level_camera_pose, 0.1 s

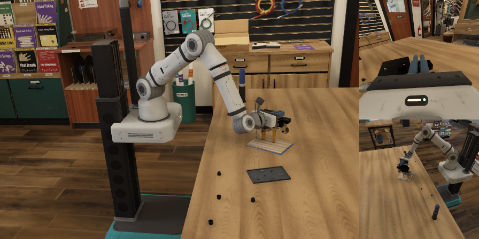R 395 587 1440, 81 7 58, 58 0 -81, 6. Base. Camera 758, -3 38 93, 100 7 0
R599647610581507558558500419006 B500500500

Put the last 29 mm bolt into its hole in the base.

R599647610581507558558500419000
